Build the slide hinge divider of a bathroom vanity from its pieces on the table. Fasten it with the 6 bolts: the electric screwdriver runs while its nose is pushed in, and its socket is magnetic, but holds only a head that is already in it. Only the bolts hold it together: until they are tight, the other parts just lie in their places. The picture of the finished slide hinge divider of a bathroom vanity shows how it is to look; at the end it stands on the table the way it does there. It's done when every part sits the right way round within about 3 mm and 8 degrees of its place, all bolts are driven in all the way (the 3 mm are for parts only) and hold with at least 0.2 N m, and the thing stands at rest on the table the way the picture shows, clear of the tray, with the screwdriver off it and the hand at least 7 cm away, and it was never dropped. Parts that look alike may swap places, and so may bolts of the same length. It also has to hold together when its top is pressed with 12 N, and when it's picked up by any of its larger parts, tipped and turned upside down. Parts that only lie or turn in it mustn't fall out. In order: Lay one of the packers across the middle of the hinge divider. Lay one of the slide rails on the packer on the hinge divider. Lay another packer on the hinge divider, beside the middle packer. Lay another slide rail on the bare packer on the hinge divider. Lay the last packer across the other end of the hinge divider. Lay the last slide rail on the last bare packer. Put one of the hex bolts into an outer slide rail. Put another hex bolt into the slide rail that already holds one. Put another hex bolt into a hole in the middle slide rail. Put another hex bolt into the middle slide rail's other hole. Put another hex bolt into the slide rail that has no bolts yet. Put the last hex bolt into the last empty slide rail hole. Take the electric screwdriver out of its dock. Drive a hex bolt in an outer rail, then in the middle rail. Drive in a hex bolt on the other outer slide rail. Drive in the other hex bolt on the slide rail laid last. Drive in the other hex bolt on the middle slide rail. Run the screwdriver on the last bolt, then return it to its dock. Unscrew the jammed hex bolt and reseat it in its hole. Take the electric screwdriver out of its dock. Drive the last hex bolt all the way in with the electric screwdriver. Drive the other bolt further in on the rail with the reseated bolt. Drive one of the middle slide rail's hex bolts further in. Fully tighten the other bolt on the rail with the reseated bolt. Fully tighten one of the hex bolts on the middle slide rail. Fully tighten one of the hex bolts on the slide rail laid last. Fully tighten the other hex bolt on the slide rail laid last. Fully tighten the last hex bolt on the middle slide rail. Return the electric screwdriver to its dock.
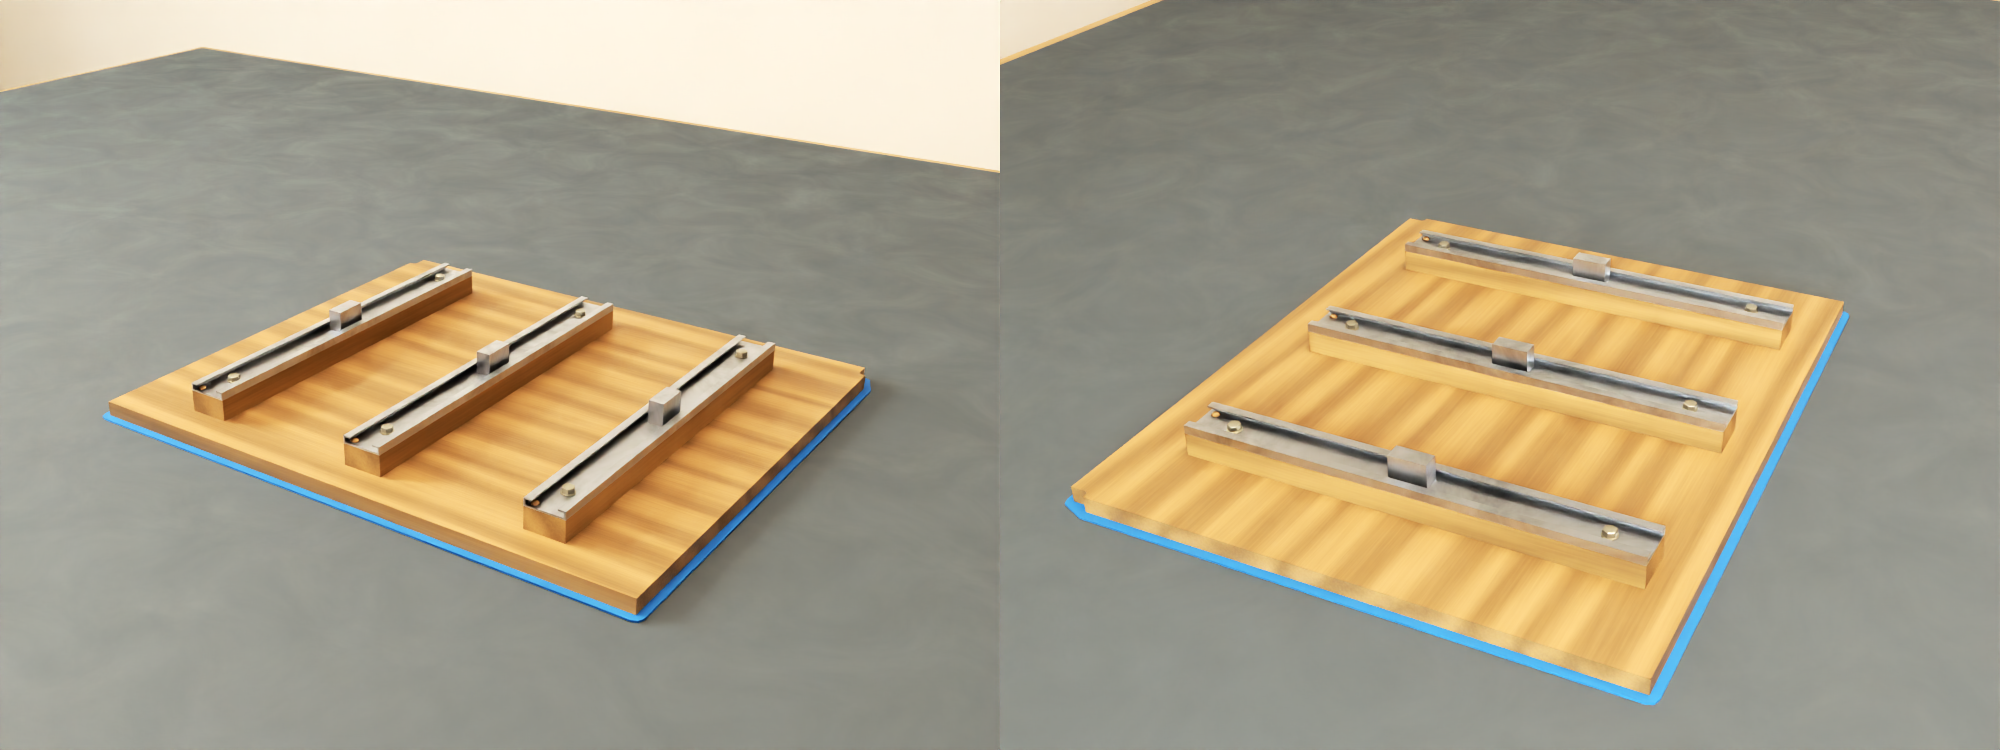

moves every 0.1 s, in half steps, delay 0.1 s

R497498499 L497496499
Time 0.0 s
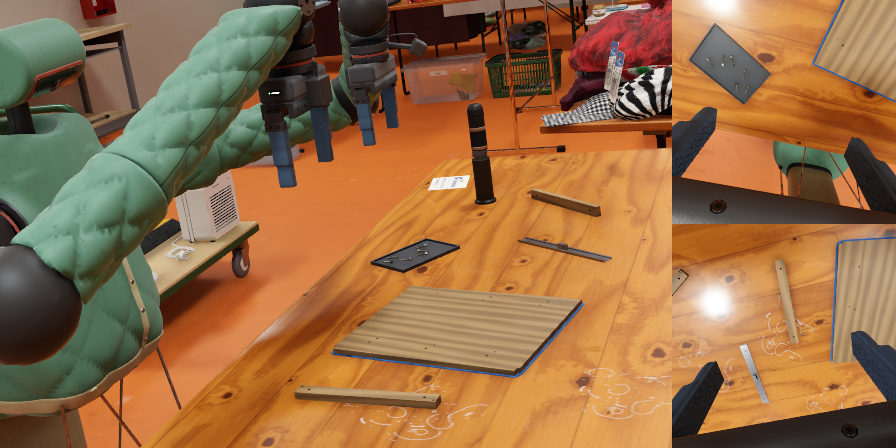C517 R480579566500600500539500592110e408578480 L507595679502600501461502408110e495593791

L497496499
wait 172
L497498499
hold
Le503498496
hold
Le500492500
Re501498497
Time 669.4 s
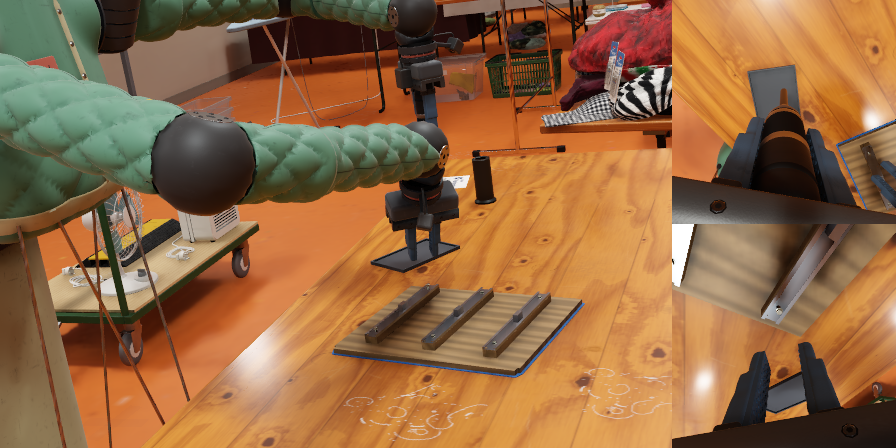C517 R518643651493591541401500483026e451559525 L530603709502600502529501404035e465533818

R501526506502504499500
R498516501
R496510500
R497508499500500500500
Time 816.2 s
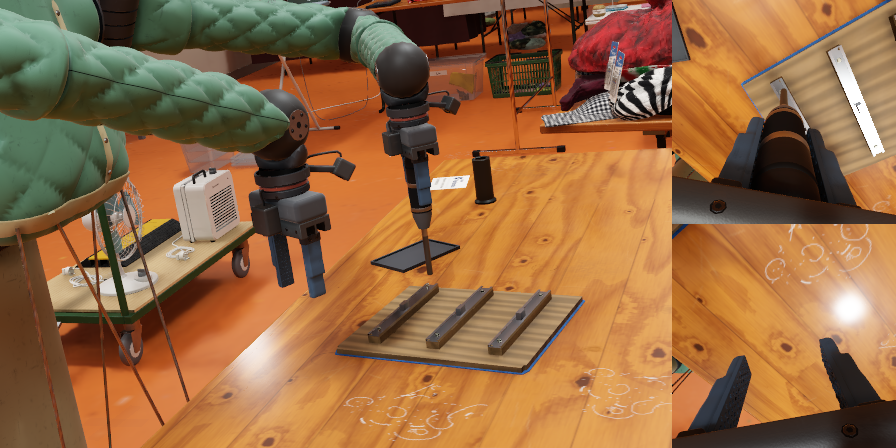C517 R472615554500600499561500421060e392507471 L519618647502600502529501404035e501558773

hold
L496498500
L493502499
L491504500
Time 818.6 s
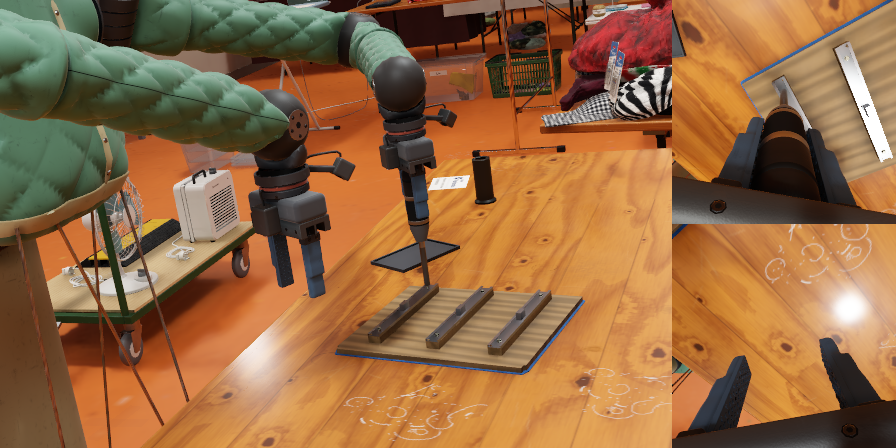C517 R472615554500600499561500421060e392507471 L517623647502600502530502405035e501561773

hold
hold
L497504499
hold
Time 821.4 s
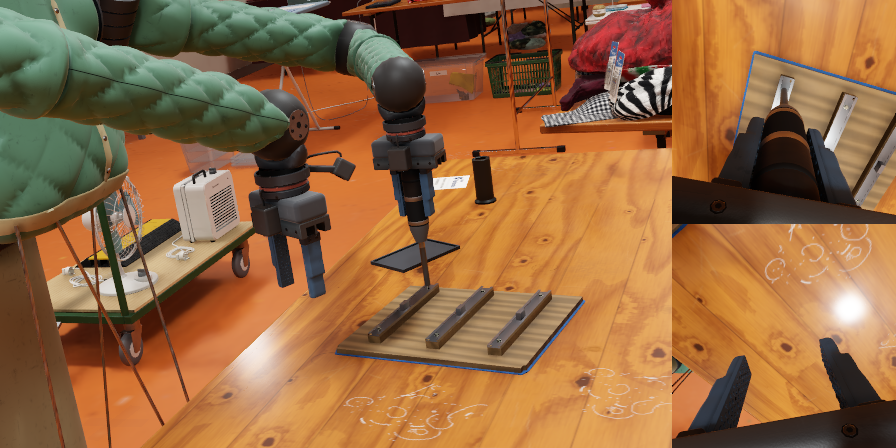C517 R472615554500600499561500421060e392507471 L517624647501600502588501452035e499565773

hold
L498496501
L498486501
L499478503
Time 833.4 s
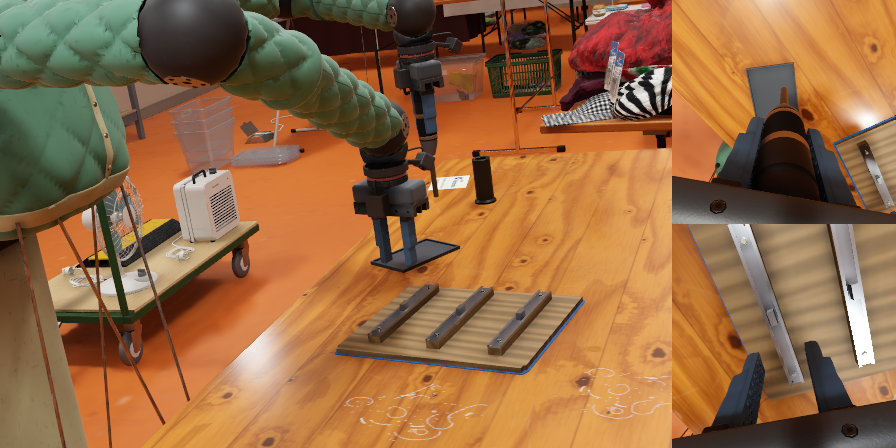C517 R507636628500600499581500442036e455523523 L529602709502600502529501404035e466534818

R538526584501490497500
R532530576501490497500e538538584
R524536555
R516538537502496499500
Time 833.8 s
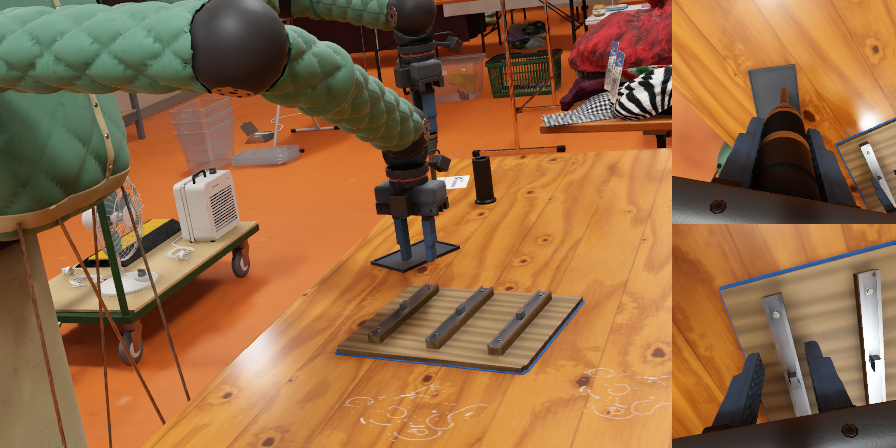C517 R516642645500600499585500448036e464530540 L529602709502600502529502404035e465533818

R506532517
R500522504
R499516498499500498500
R497512499
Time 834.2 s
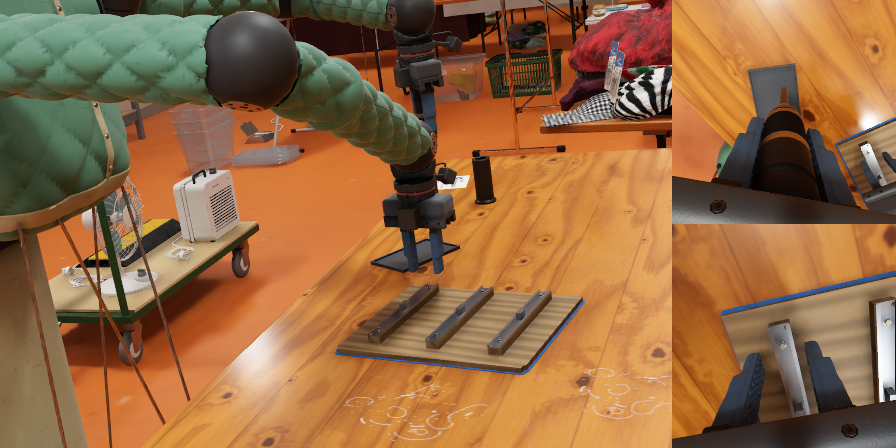C517 R517649648500600500586500449036e466536546 L529602709502600502529502404035e466534818

R498508501
R498506501
hold
hold
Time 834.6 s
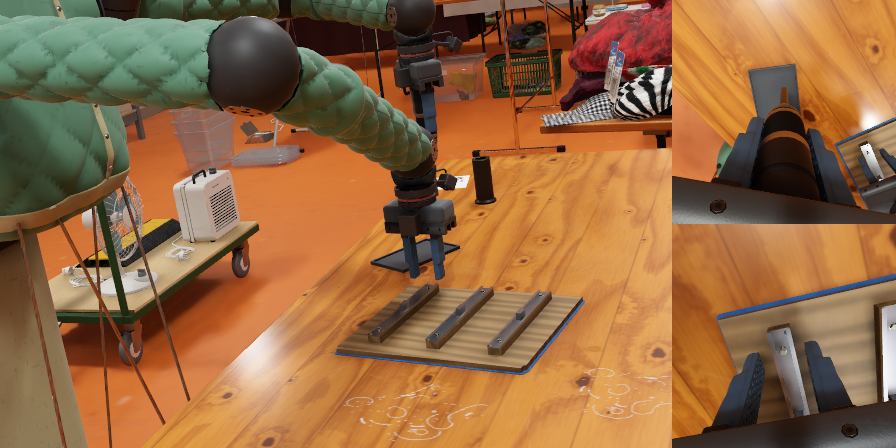C517 R517652649500600499586499449036e467537547 L529602709502600502529502404035e465534818

hold
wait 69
R497498499500500500503
R497506499
R497514499
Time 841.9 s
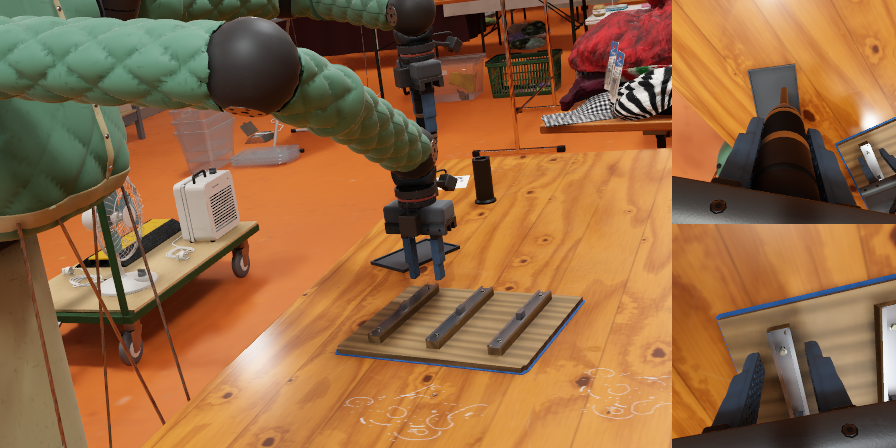C517 R517652648500600499586499449039e467538547 L529602709502600502529502404035e465534818

R497520499500500500495
R497520499
R497518499
R497516499
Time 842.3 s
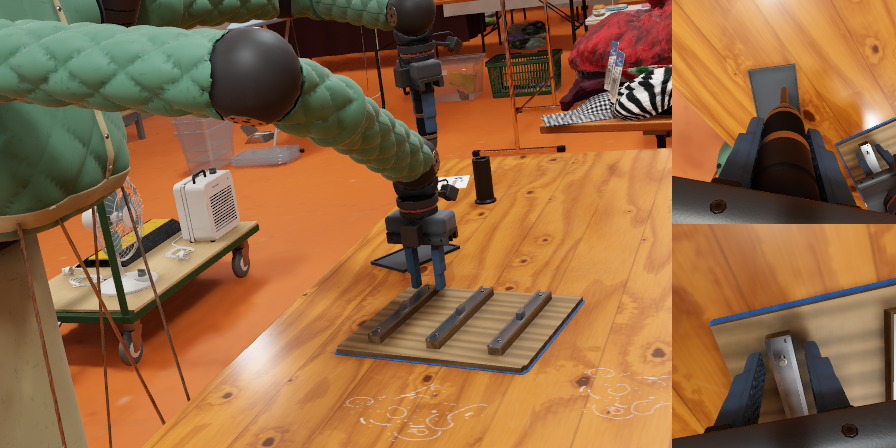C517 R518657648500600499586500449034e467541548 L529602709502600502529502404035e466534818

hold
R497502499
R497498499500500500466
hold
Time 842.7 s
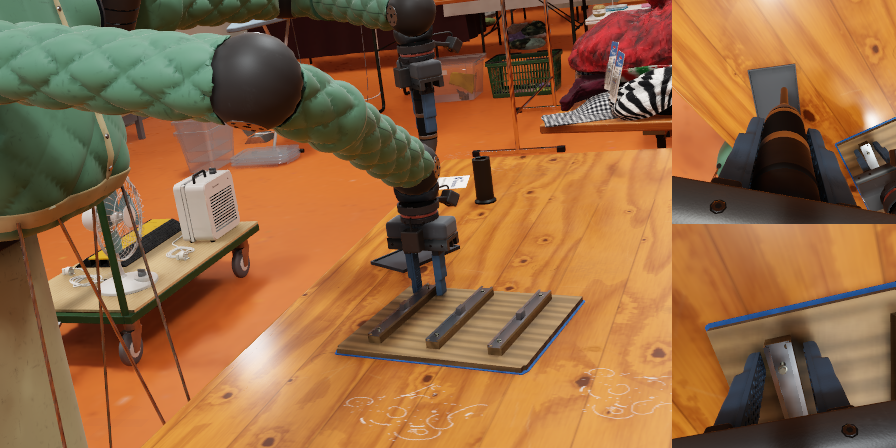C517 R517659649500600499586500449024e467542548 L529602709502600502529502404035e465534818

hold
hold
hold
hold
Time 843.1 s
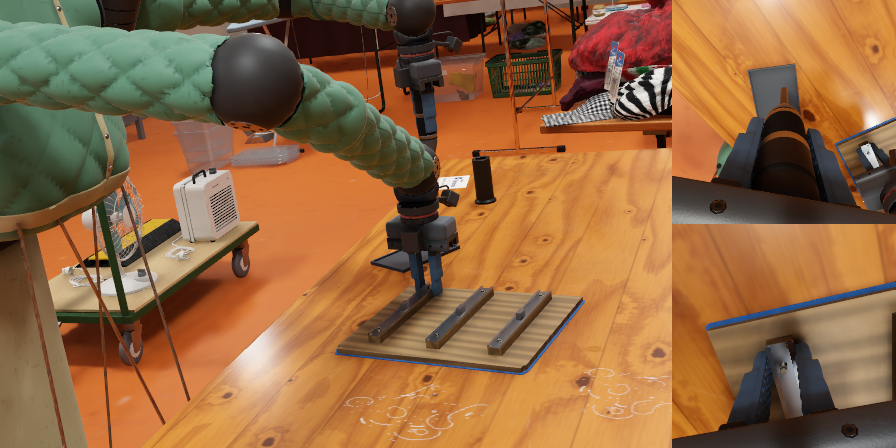C517 R517659649500600499586500449021e467542548 L529602709502600502529502404035e466534818

hold
hold
R497496499
hold
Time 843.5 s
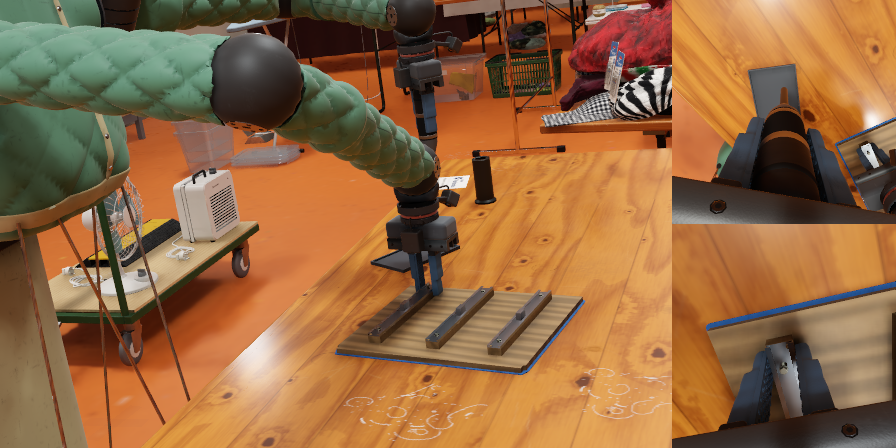C517 R517659649500600499586500448021e467542548 L529602709502600502529502404035e466534818

hold
hold
hold
R498498496
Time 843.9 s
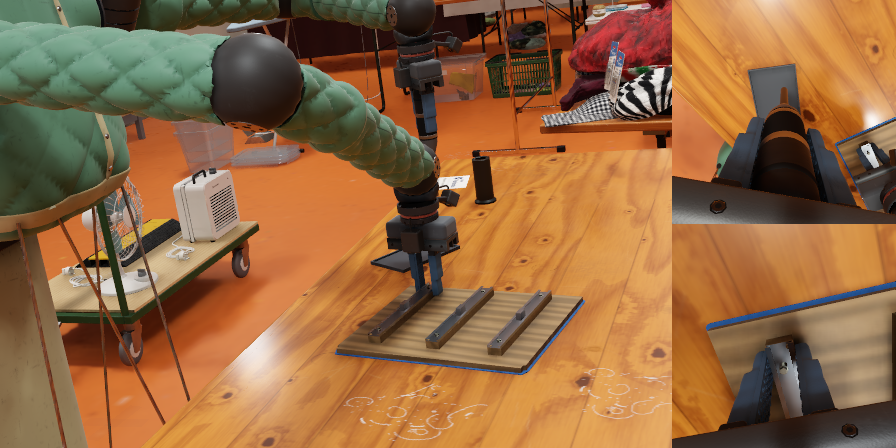C517 R517659649500600499586500448021e467542548 L529602709502600502529502404035e466534818

R500498496
hold
R502498495
hold
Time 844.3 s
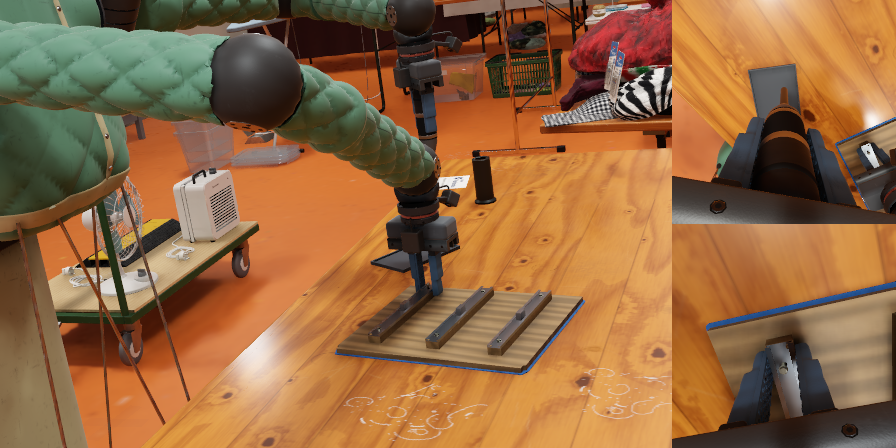C517 R517659649500600499586500448021e467543548 L529602709502600502529502404035e465534818

hold
hold
hold
R500498496499500498500
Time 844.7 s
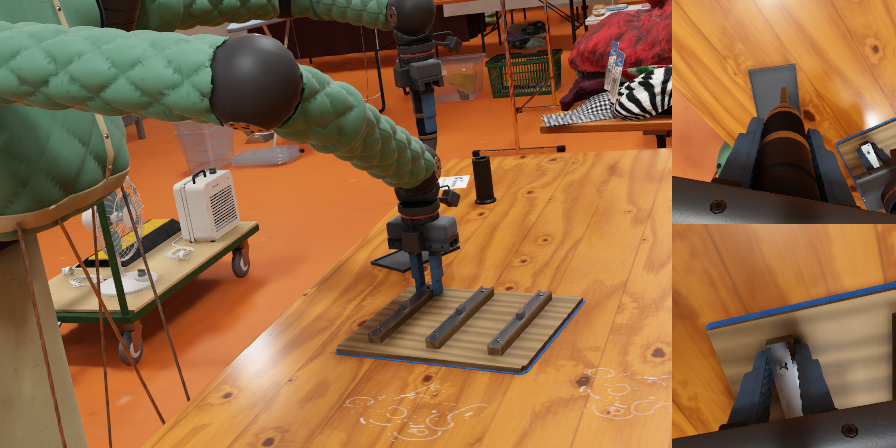C517 R518659649499600500586500448021e466543548 L529602709502600502529502404035e466534818

hold
hold
hold
hold
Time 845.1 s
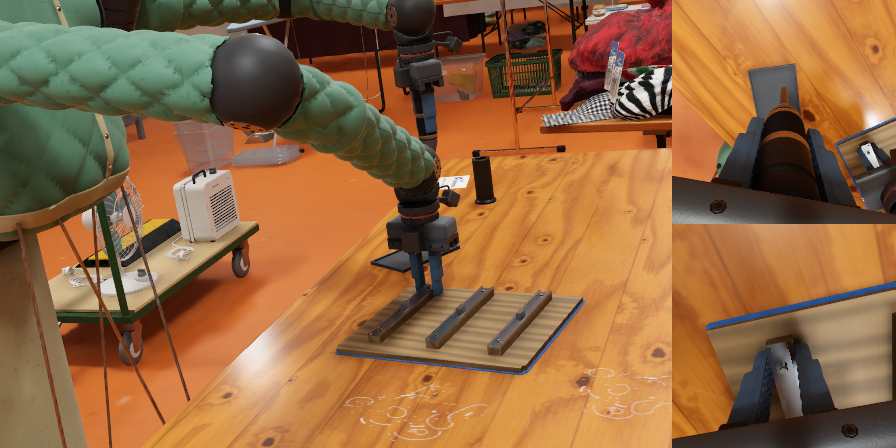C517 R518659649500600499586500448021e467543548 L529602709502600502529502404035e466534818

hold
hold
hold
hold
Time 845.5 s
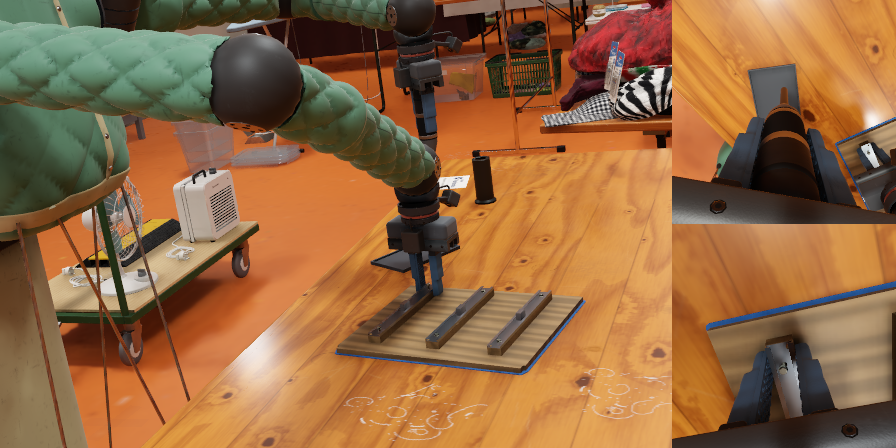C517 R518659649500600500586500448021e466543548 L529602709502600502529502404035e466534818

hold
hold
hold
hold
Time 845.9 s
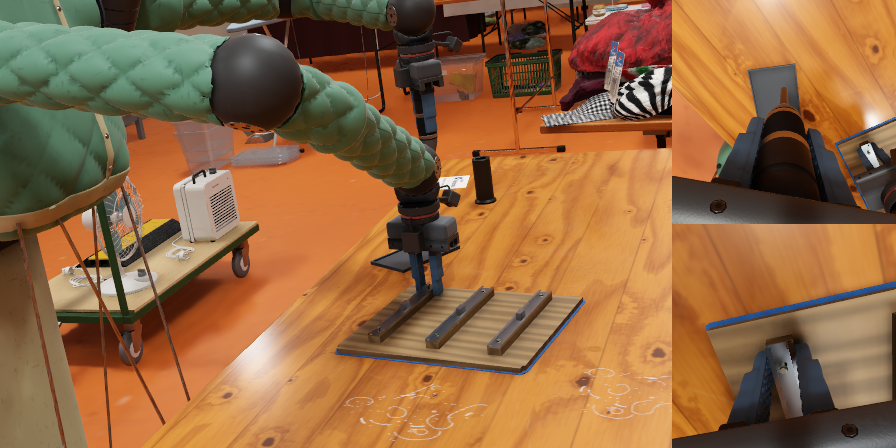C517 R518659649500600500585500448021e466543548 L529602709502600502529502404035e466534818

hold
hold
hold
hold
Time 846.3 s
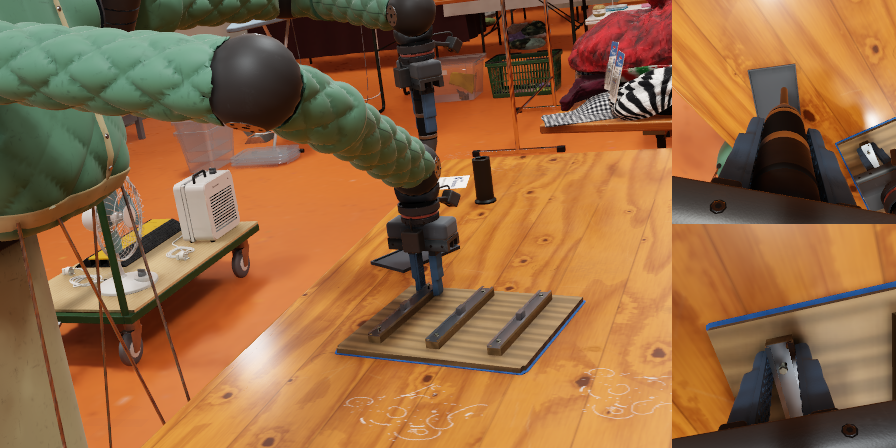C517 R518659649500600500585500448021e466543548 L529602709502600502529502404035e466534818

R501498497
R499498498
R500498500
hold
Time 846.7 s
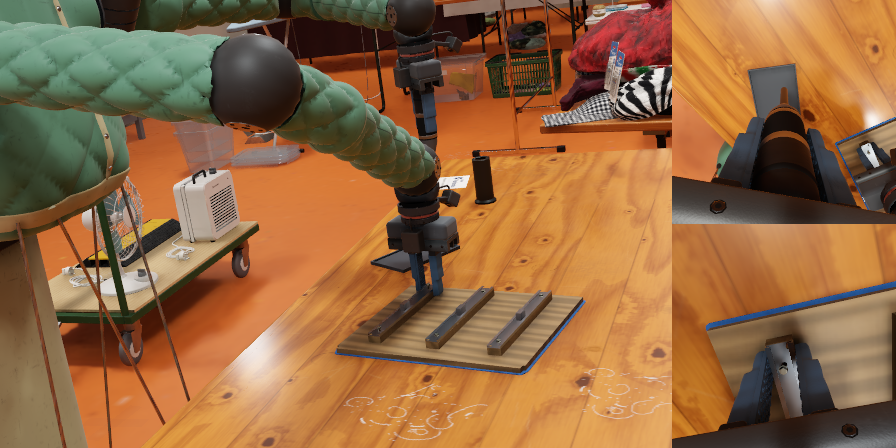C517 R518659649500600500585500448021e466543548 L529602709502600502529502404035e466534818

R498498501
hold
hold
hold
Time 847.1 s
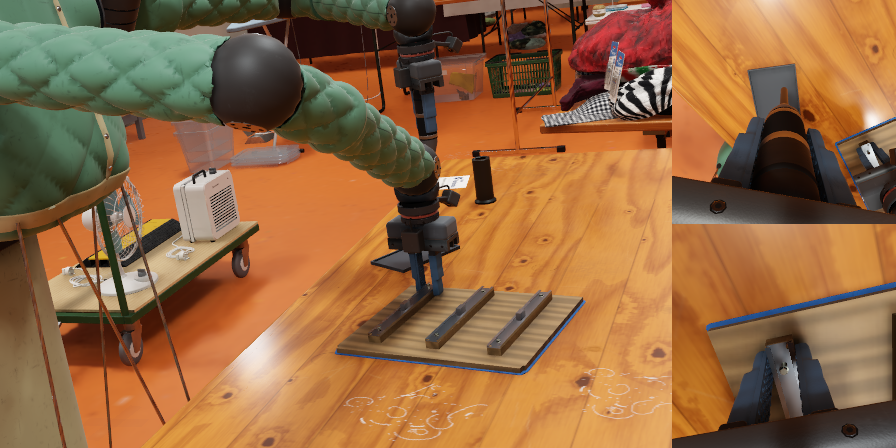C517 R518659649500600499585500448021e467543549 L529602709502600502529502404035e466534818

hold
hold
hold
hold
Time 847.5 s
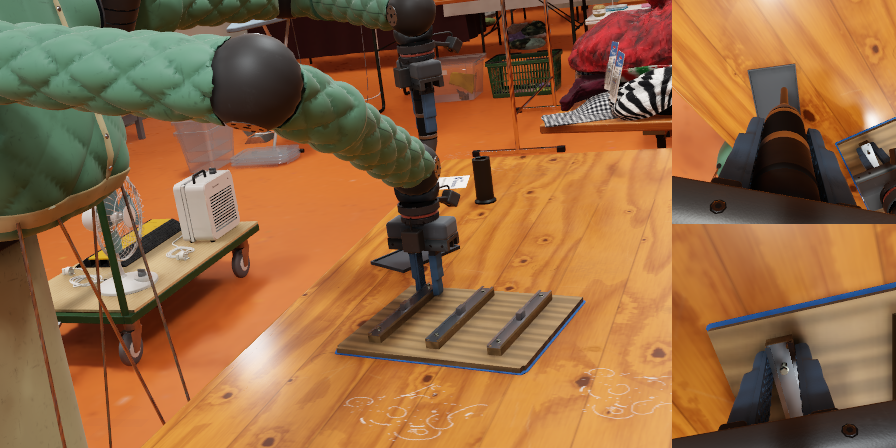C517 R518659649500600499585500448021e467543549 L529602709502600502529502404035e466534818

hold
hold
hold
hold
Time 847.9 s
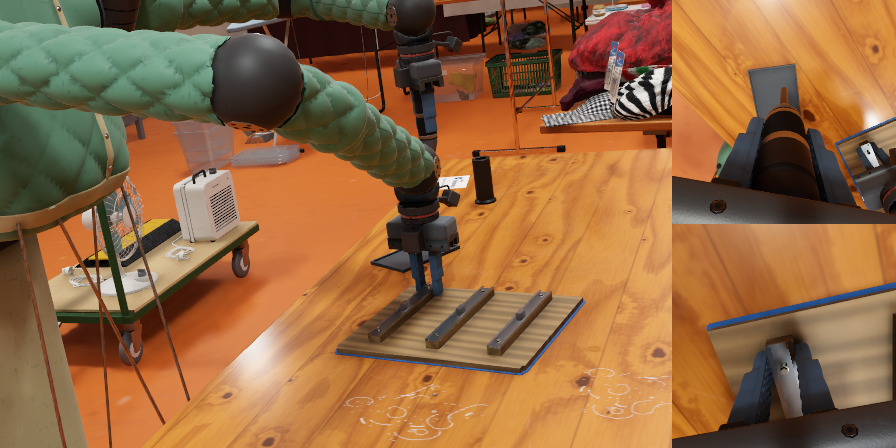C517 R518659649500600499585500448021e467543549 L529602709502600502529502404035e466534818

hold
hold
hold
hold
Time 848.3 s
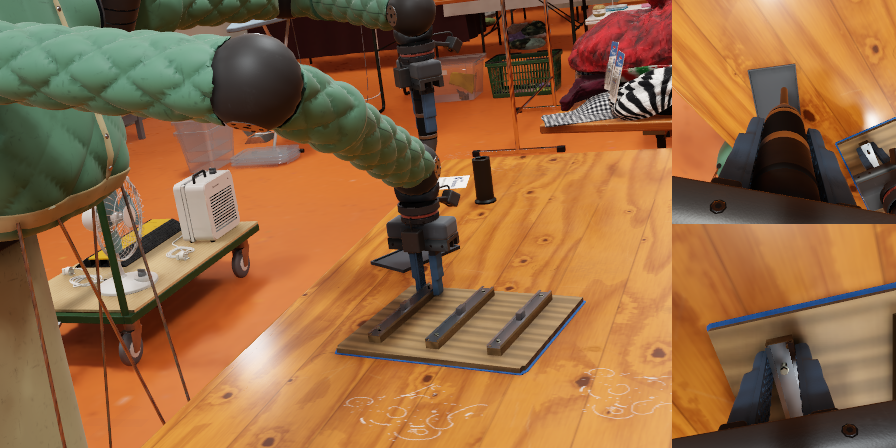C517 R518659649500600499585500448021e467543549 L529602709502600502529502404035e466534818

hold
hold
hold
hold
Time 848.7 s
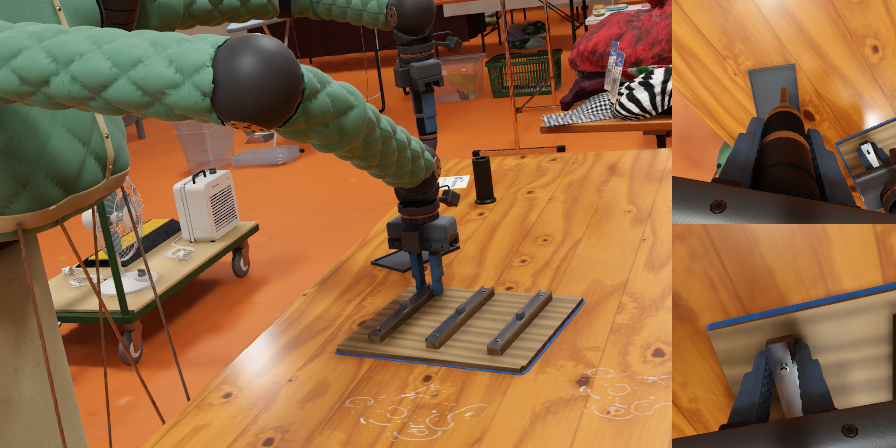C517 R518659649500600499585500448021e467543549 L529602709502600502529502404035e466534818

hold
hold
R496498500
R494498501
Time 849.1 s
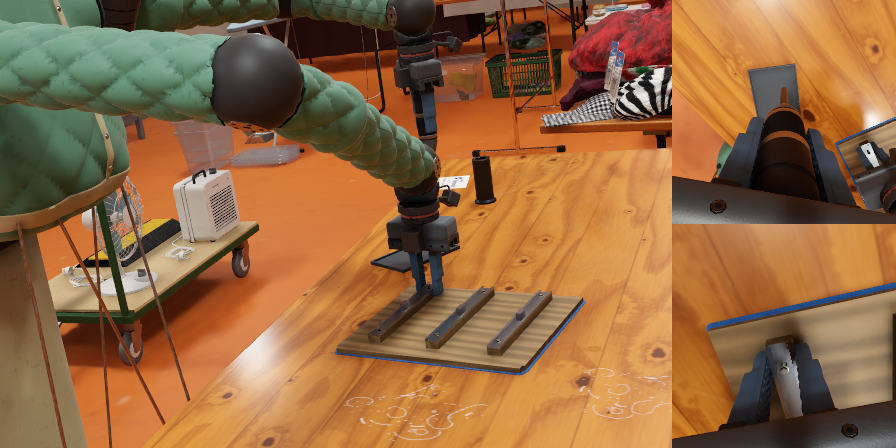C517 R518659649500600499585500448021e467543549 L529602709502600502529502404035e466534818

hold
R491498500
R490498498
hold
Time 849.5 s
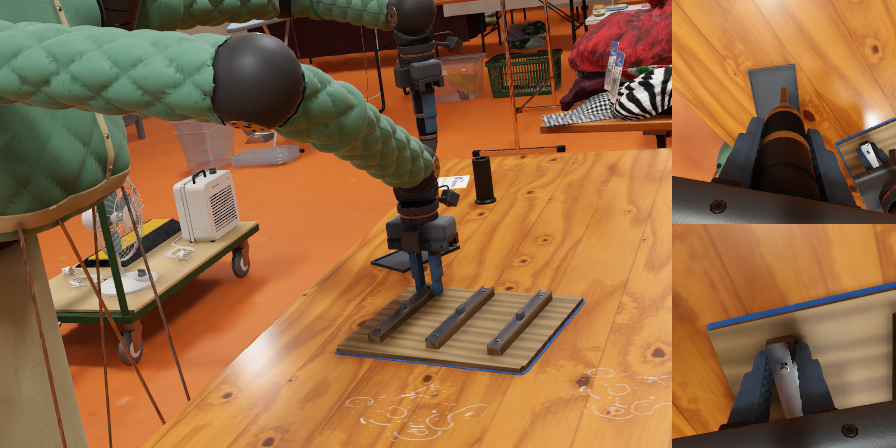C517 R518659649501600499585499448021e467542549 L529602709502600502529502404035e465534818

hold
hold
hold
hold
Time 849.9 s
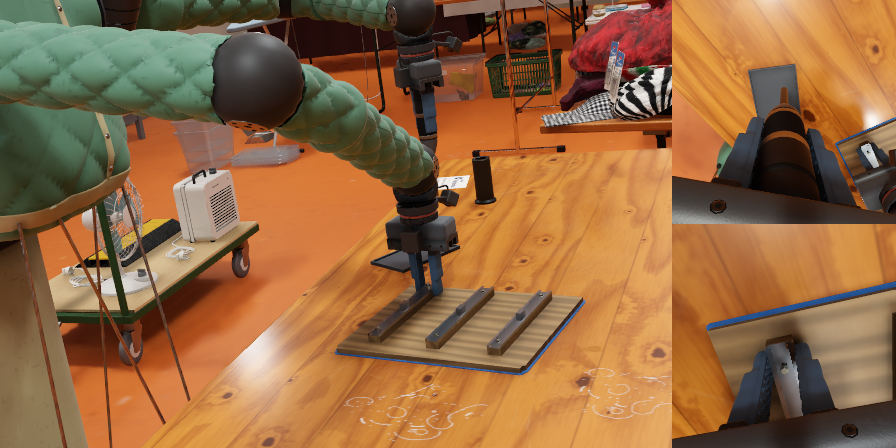C517 R517659649501600499586499448021e467542548 L529602709502600502529502404035e465534818

hold
hold
hold
hold
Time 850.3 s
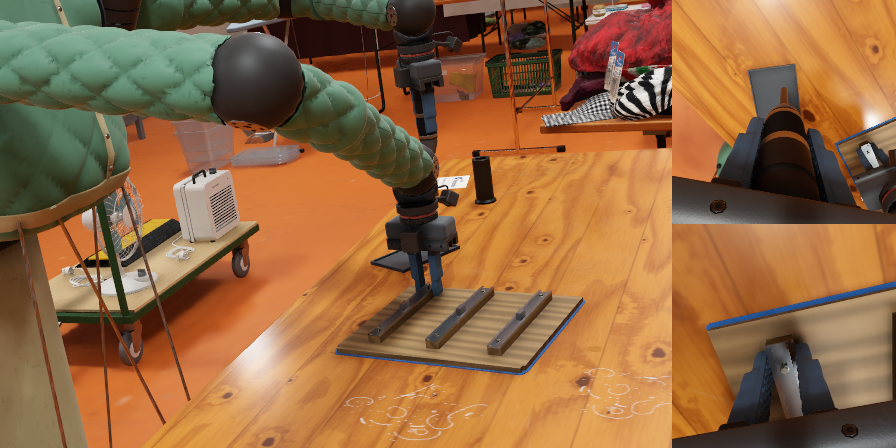C517 R517659649501600499586499448021e467542548 L529602709502600502529502404035e465534818

hold
hold
hold
hold
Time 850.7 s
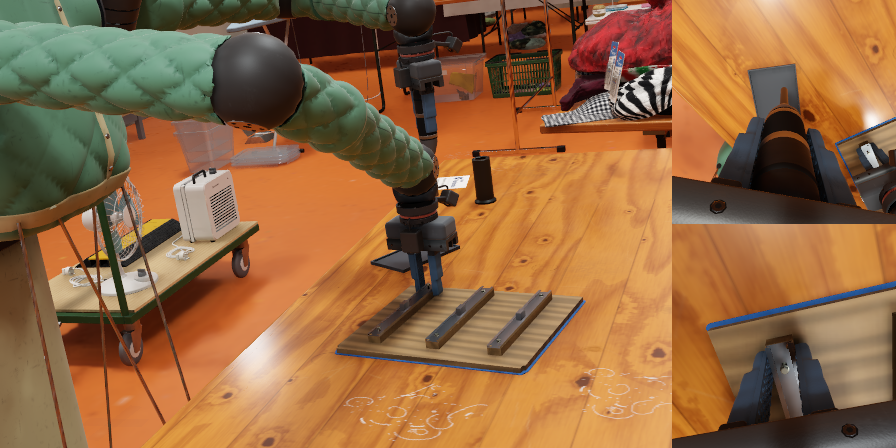C517 R517659649501600499586499448021e467542548 L529602709502600502529502404035e465534818

hold
hold
hold
hold
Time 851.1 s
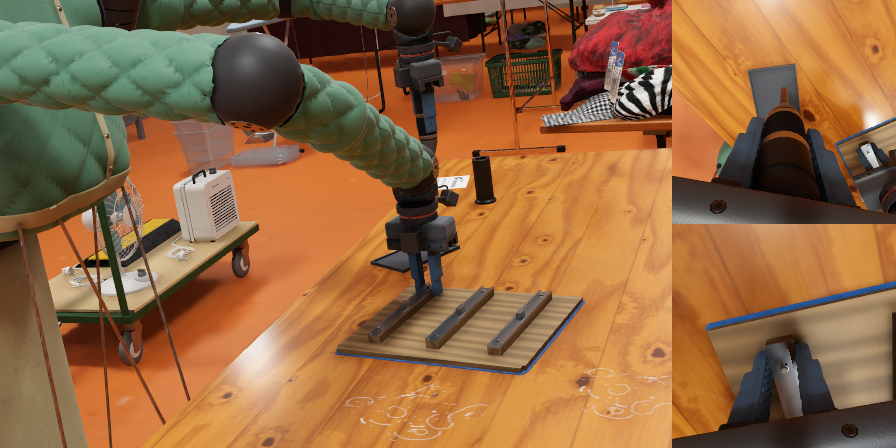C517 R517659649501600499586499448021e467542548 L529602709502600502529502404035e465534818

hold
hold
hold
R492500497
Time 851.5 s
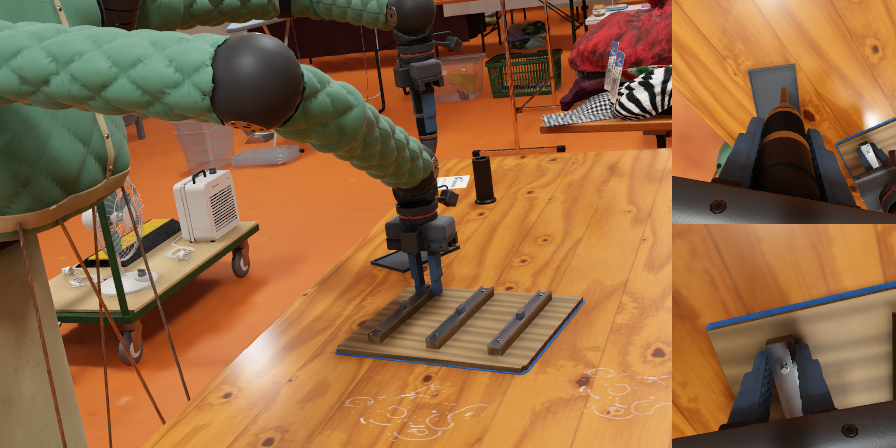C517 R517659649501600499586499448021e467542548 L529602709502600502529502404035e465534818

hold
hold
R493500495
hold
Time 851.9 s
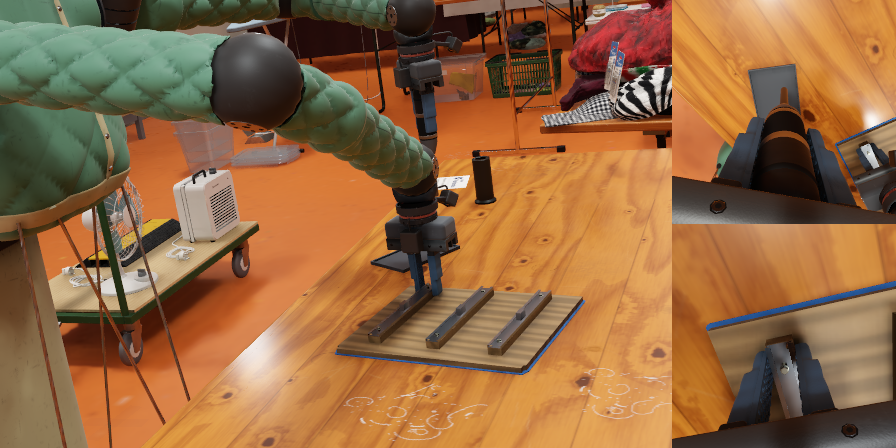C517 R517659649501600499586499448021e466542548 L529602709502600502529502404035e465534818

hold
R495500494
R495500494500500500500
hold
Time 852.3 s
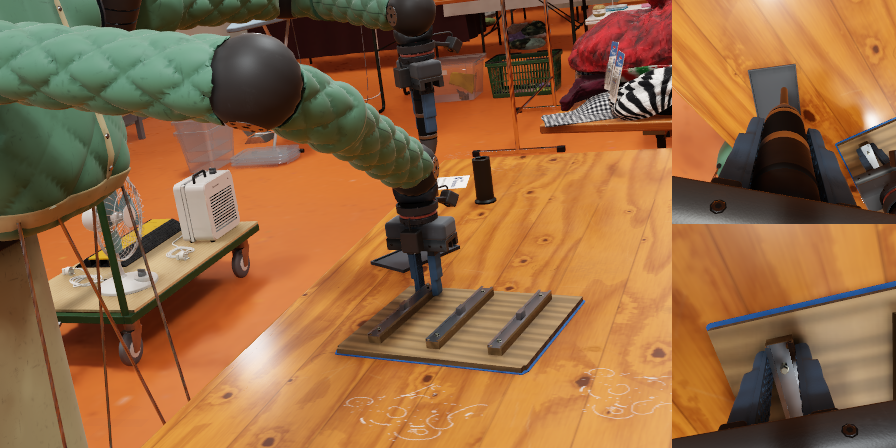C517 R517659649501600500586499449021e466542548 L529602709502600502529502404035e466534818

hold
hold
hold
hold
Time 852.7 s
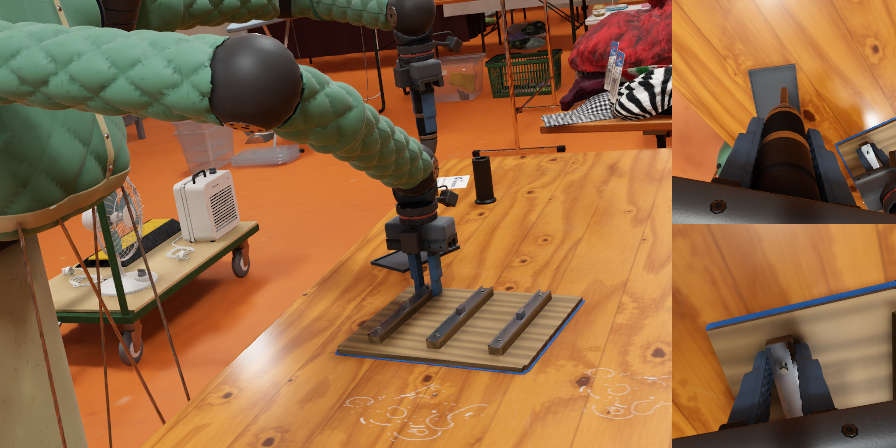C517 R517659649501600500586499449021e466542548 L529602709502600502529502404035e466534818

hold
hold
hold
hold
